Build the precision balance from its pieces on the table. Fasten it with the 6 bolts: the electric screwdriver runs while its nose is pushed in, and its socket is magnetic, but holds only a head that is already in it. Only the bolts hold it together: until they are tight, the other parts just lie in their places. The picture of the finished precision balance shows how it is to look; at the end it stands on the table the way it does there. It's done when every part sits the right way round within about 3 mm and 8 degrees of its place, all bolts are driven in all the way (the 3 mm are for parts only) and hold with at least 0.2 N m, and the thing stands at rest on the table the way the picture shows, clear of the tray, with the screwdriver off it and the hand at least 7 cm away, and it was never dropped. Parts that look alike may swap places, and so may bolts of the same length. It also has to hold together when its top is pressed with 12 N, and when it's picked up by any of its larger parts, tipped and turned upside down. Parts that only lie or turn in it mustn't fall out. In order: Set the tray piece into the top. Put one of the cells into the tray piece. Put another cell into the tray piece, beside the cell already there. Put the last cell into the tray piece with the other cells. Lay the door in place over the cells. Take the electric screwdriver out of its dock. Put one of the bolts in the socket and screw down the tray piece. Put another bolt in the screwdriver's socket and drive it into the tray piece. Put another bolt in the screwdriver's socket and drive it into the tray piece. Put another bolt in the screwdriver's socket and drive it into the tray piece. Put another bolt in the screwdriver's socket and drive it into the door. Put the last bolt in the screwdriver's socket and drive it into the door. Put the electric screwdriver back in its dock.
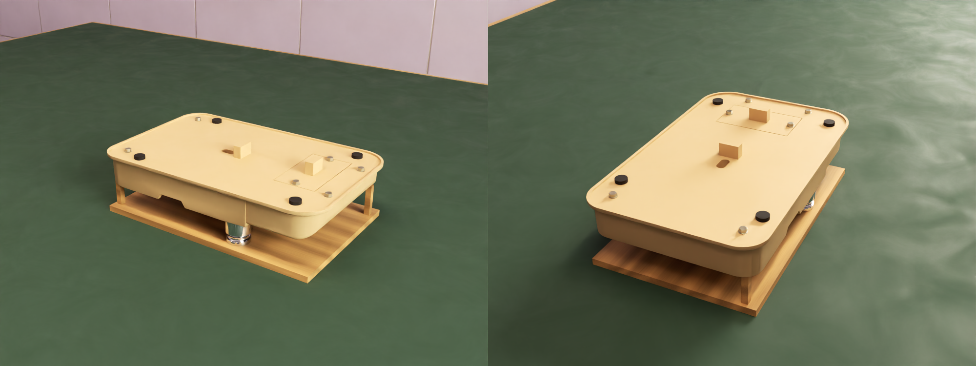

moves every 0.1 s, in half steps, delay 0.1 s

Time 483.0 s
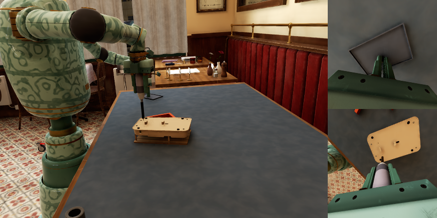C518 R473563499500600503595501470033e449497430 L465614670500600500516500401006e397538658

L504500504
L502500502
hold
hold
L498498500
L496498500
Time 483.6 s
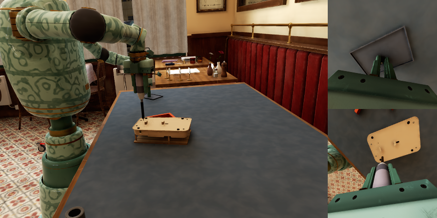C518 R473563499500600503595501470033e449497430 L466615670500600500516500401011e398538658

L492498498
L488498497
L484498497
L484498497
L486498497
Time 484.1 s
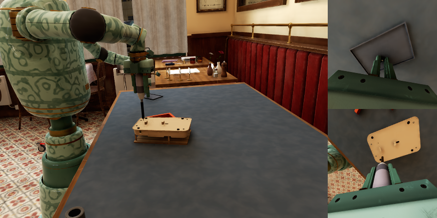C518 R473563499500600503595501470033e449497430 L464614670500600500516500401011e396538659

L490500498
hold
hold
hold
hold
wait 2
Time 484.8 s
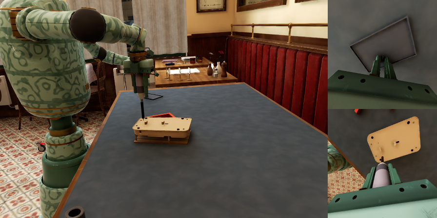C518 R473563499500600503595501470033e449497430 L462614670500600500516500401011e394537660

hold
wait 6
L500498500500500500503
L498498500500506498500
L496498500500514498495
L494498502500520500500
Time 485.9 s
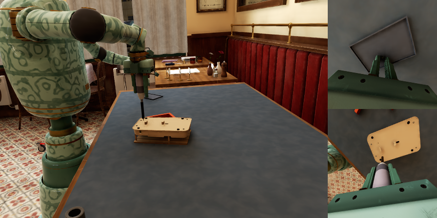C518 R473563499500600503595501470033e449497430 L462614669500600500516500401014e394537660

L494498502500524500500
L496500502500520500500
L498500502500512500500
hold
L498500500
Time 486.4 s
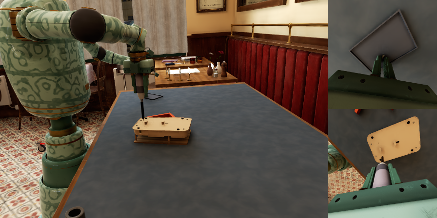C518 R473563499500600503595501470033e449497430 L461614670501600500497500400009e393536660

L498502500
hold
hold
hold
hold
hold
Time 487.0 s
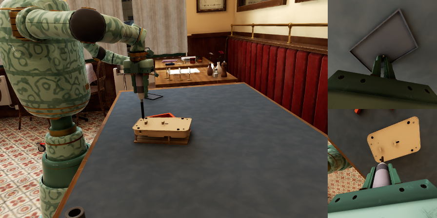C518 R473563499500600503595501470033e449497430 L461615670500600500497500400009e393536660

L498500500
hold
hold
hold
hold
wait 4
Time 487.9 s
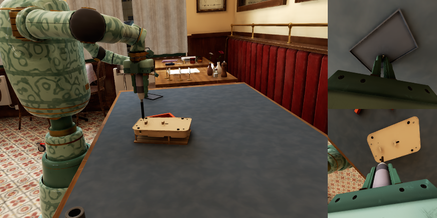C518 R473563499500600503595501470033e449497430 L461615670501600500497500400009e393536660

hold
hold
L500500500500500500503
R500506502 L500500500500500500503
R500514502 L500500500500500500488
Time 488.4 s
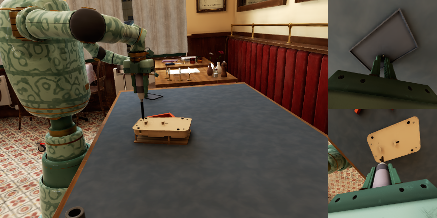C518 R473563499500600503595501470033e449497430 L461615670500600500497500400011e393536660

R500520504
R500520504
R500516502498500500500
R500510500
R498508500
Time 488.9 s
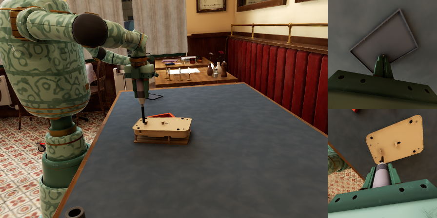C518 R473568500500600502595501470033e450500432 L461615670500600500497500400002e393536660

R496506500
L498498500
L498496500
L498488502
L498480502
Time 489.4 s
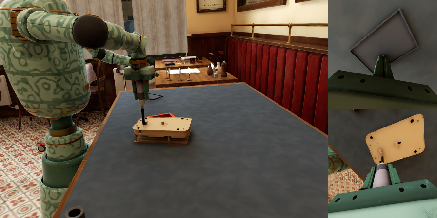C518 R473570500500600502595501470033e450501432 L461614670500600500497500400002e393536661

L500474500
L500476500
L498486500
hold
hold
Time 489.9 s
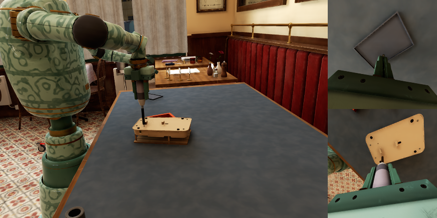C518 R473570500500600502595501470033e450501432 L461609670500600500497500400002e391533663

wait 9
R502498500
R502500500
hold
R498500500
R496500500
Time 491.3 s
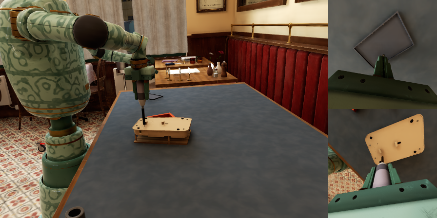C518 R473570500500600502595501470033e450501432 L461609670500600500497500400002e391533663

hold
R496500498
R498500496
hold
R502498500
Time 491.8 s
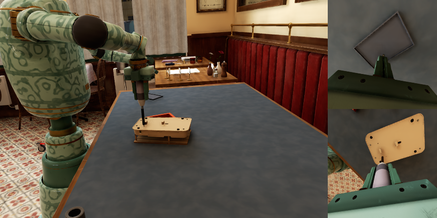C518 R473570500500600502595500470033e449501432 L461609670500600500497500400002e391533663

R504496502 L500498500
R502498502
R500498504
R496500504
R496500500
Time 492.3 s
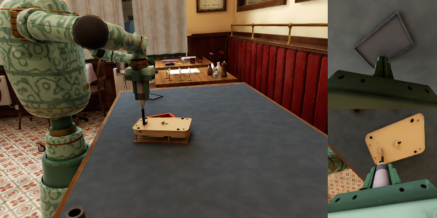C518 R473571500500600502595501470033e450501432 L461609670500600500497500400002e392533663

R496500498
R498498498
R500498498
hold
hold
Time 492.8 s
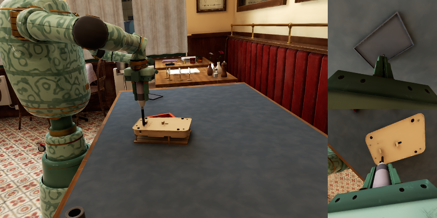C518 R473571500500600502595501470033e450502432 L461609670500600500497500400002e392533663

R500498500
hold
hold
R498502500
R498506500
R498510500
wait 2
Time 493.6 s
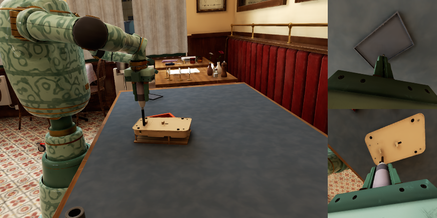C518 R473572500500600502595500470033e450502432 L461609670500600500497500400002e392533663

R498508498
hold
R498508498
hold
R498508498
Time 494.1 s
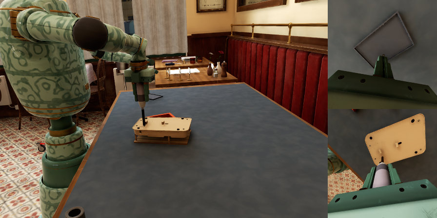C518 R473572500501600502595500470033e450502432 L461609670500600500497500400002e392533663

R498510498
hold
hold
hold
hold
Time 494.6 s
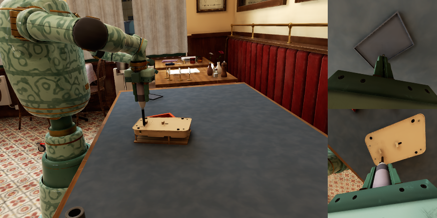C518 R473572501500600502595500470033e450502432 L460609670500600500497500400002e392533663

hold
hold
hold
hold
hold
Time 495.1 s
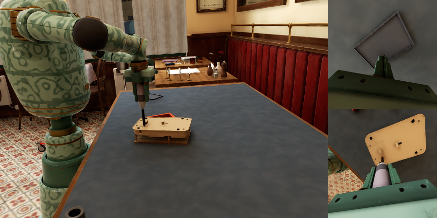C518 R473572501500600502595500470033e450503432 L461609670500600500497500400002e392533663

R498510496
hold
hold
hold
hold
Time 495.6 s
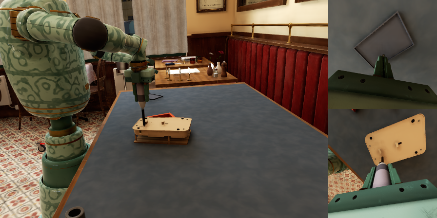C518 R473572501501600502595500470033e449503432 L460609670500600500497500400002e392533663

hold
hold
hold
hold
hold
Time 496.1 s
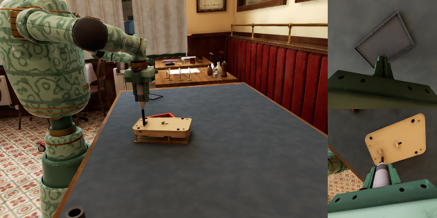C518 R473572500500600502595500470033e450503432 L460609670500600500497500400002e392533663

hold
hold
hold
hold
hold
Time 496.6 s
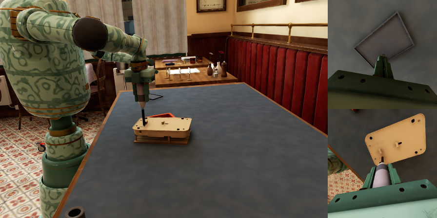C518 R473572500500600502595500470033e450503432 L461609670500600500497500400002e392533663

R498508498
R498510498
hold
hold
hold
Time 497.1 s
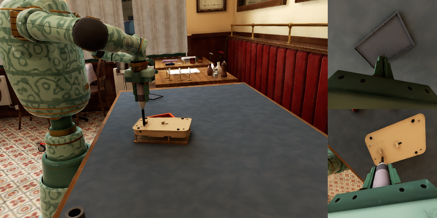C518 R473572501500600502595500470033e450503432 L460609670500600500497500400002e392533663

hold
hold
hold
hold
hold
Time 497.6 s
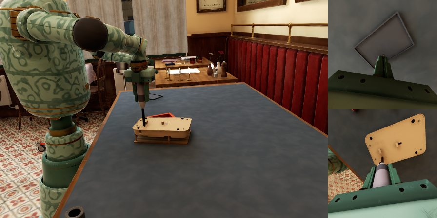C518 R473572501500600502595500470033e450503432 L460609670500600500497500400002e392533663

hold
hold
hold
hold
hold
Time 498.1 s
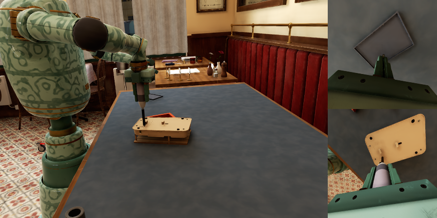C518 R473572501501600502595500470033e450503432 L461609670500600500497500400002e392533663

hold
hold
hold
hold
hold
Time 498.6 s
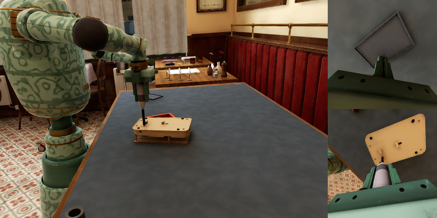C518 R473572501500600502595500470033e450503432 L461609670500600500497500400002e392533663

R498508496
hold
hold
R498510498
hold
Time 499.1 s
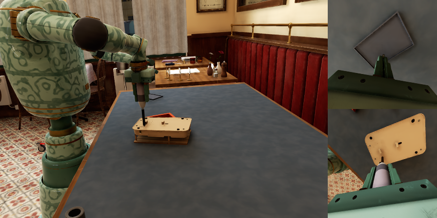C518 R473572500500600502595500470033e449503432 L461609670500600500497500400002e392533663

hold
hold
hold
hold
hold
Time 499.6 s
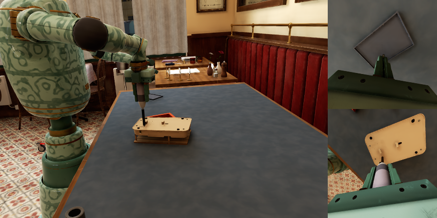C518 R473572501500600502595500470033e450503432 L460609670500600500497500400002e392533663

hold
hold
hold
hold
hold
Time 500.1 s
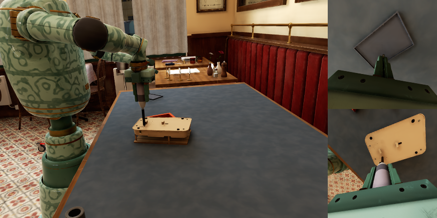C518 R473572501500600502595500470033e450503432 L461609670500600500497500400002e392533663

hold
hold
hold
R498514496
R498510496
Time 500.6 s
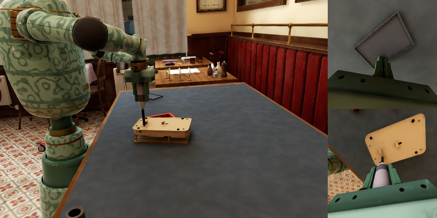C518 R473572501500600502595500470033e450503432 L460609670500600500497500400002e392533663

hold
hold
R498510498
hold
hold
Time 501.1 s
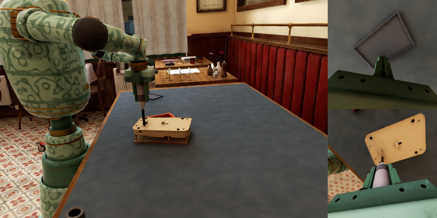C518 R473572500500600502595500470033e450503432 L460609670500600500497500400002e392533663

hold
hold
hold
R500512496
hold
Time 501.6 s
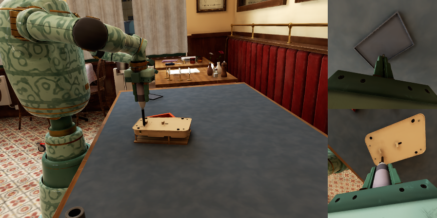C518 R473572501501600502595500470033e450503432 L460609670501600500497500400002e392533663

hold
hold
R498514496
R498512498
hold
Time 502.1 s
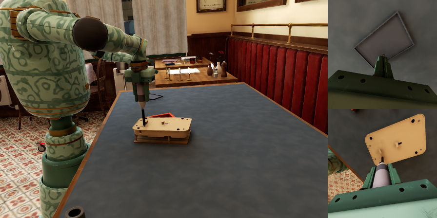C518 R473572501500600502595500470033e450503432 L460609670501600500497500400002e392533663

R498512496
hold
hold
hold
R500502500500500500500
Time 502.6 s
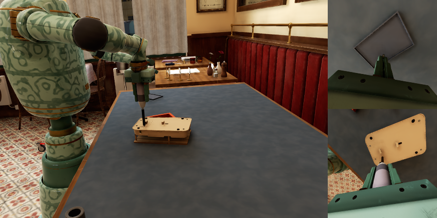C518 R473572501500600502595500470033e450502432 L460609670500600500497500400002e392533663

hold
hold
hold
hold
hold
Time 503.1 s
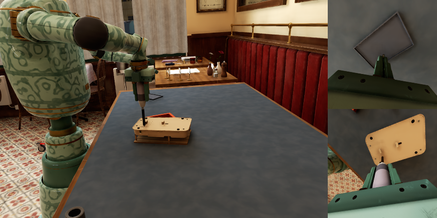C518 R473572501500600502595501470033e450502432 L461609670500600500497500400002e392533663

hold
hold
hold
hold
hold
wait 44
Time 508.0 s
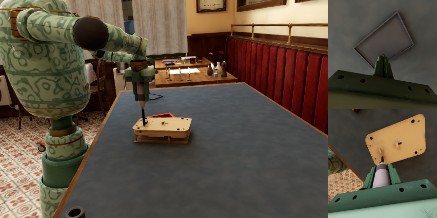C518 R473572501500600502595501470033e450502432 L461609670500600500497500400002e392533663

hold
hold
hold
hold
hold
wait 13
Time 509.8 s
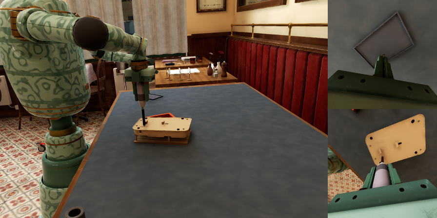C518 R473572501500600502595501470033e450502432 L461609670500600500497500400002e392533663

hold
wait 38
R500502498
R500500498
R498498498
R498496498
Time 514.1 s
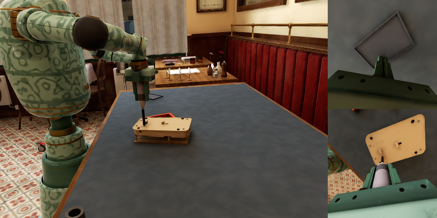C518 R473571501500600503595501470033e450502432 L461609670500600500497500400002e392533663

R498494498
R500492500
hold
hold
hold
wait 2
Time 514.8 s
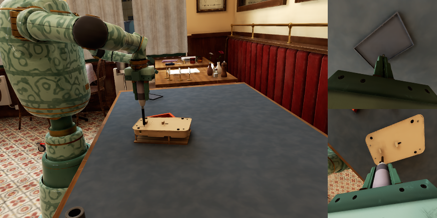C518 R473571500500600502595501470033e450501432 L461609670500600500497500400002e392533663

hold
hold
R500496500
hold
R500496500
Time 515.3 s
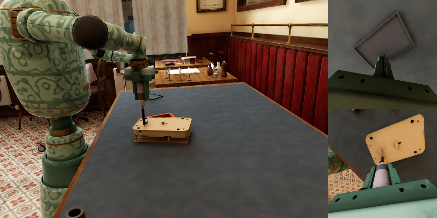C518 R473571500500600502595501470033e450501432 L461609670500600500497500400002e392533663

R500496500
R500494500
R500494500
R500494500
hold
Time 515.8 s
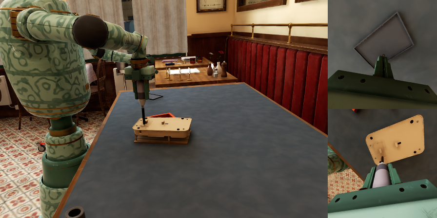C518 R473570500500600502595501470033e450501432 L461609670500600500497500400002e392533663

hold
hold
hold
hold
hold
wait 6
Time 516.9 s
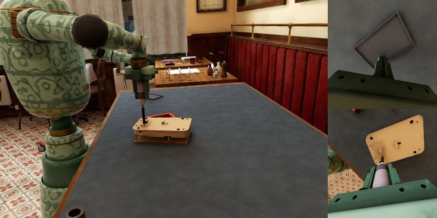C518 R473570501500600502595501470033e450501432 L461609670500600500497500400002e392533663

hold
hold
hold
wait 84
R498496498
hold
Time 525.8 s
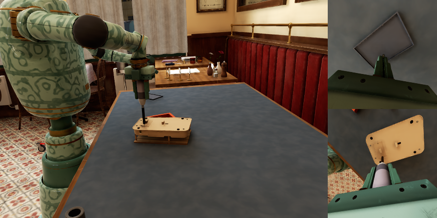C518 R473570501500600502595501470033e450501432 L461609670500600500497500400002e392533663

R498496498
hold
R498498498
hold
R498498500
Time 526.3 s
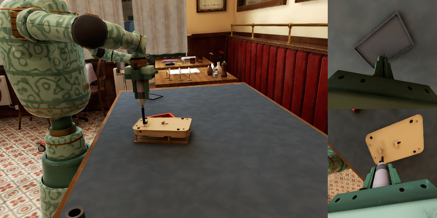C518 R473569500500600502595500470033e449501431 L461609670500600500497500400002e392533663

hold
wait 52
R498494500 L498502500
R498488500 L498508500
R498482500 L498514500
R500480502 L498516500
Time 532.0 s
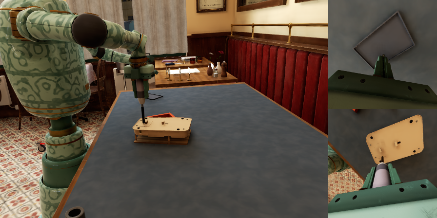C518 R473568500500600502595501470033e449500431 L460610670500600500497500400002e392534662

R500480500 L500514500
R498482500 L500512500500500500514
R498488500 L500508500500500500512
hold
L500500498
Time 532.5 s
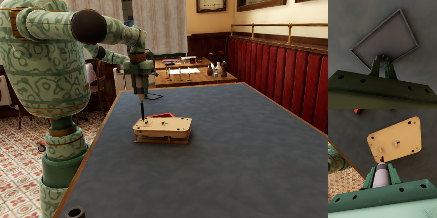C518 R473564500500600502595501470033e449498431 L460614670500600500497500400014e392536661

L500500498
L500500500
hold
L500494500500500500505
L500488500
L498484500500500500497
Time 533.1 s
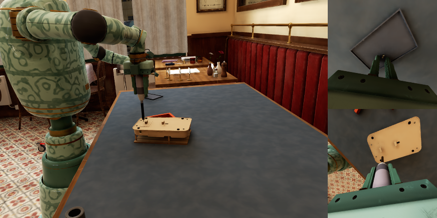C518 R473565500500600502595501470033e449498431 L461614670500600500497500400016e393536661

L498484500
L498488500
L500494500
hold
hold
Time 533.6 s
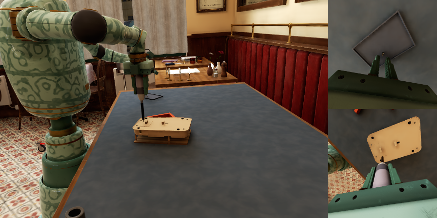C518 R473565500500600502595501470033e449498431 L461611670500600500497500400016e392534662

hold
hold
hold
hold
hold
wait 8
